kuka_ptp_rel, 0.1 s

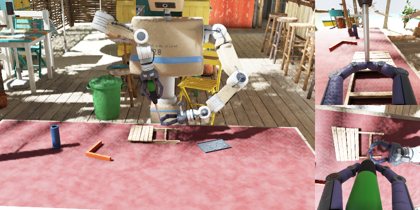R joints 112 10 -110 106 -57 15 99, 348 -53 232, 0 20 -98, 0 98 20, 28, tips 0 -23 146, 0 22 146. L joints 38 26 -72 76 -29 27 117, 349 -23 96, 1 -97 -25, -100 -1 0, 0, tips 0 7 129, 0 -6 130. Torso joints 539. Base. Camera 1936 49 828, -93 -5 -37, -5 100 0

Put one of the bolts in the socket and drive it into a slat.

R: GRIP(12.9)
